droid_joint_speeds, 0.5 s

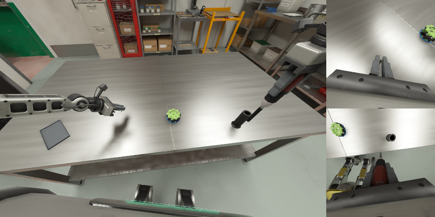R joints 113 67 -94 111 104 -103 27, 385 -306 311, 0 0 -100, 30 -95 0, 30. L joints 81 67 -118 100 -87 12 -17, 488 270 55, 52 -46 -72, -66 -75 0, 8. Torso joints 408. Base. Head 5 50. Camera 117 7 517, 64 6 -77, 9 -100 0

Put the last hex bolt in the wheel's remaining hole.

[0.00, 0.00, 0.00, 0.00, 0.00, 0.01, 0.00, 0.82, -1.10, -0.20, 1.17, 0.12, -1.45, -0.09, 0.94, 1.00, 0.002, 0.000, 0.000, 0.000, 0.00, 0.00]
